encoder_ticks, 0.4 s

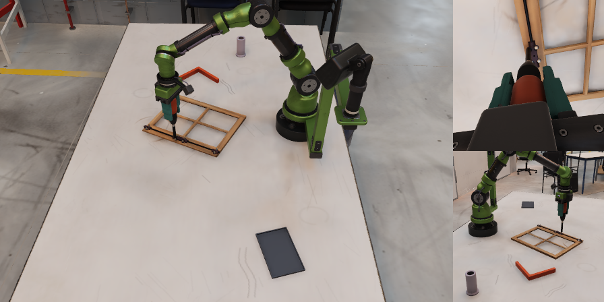R joints -13 29 0 89 -20 73 17, 451 98 137, 0 0 -100, -42 -91 0, 38. Camera 219 1229 1043, 3 -72 -69, -100 -4 -1
1904,2377,2042,3058,1817,2884,2237,38

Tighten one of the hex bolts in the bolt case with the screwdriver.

1904,2378,2042,3060,1819,2880,2238,0
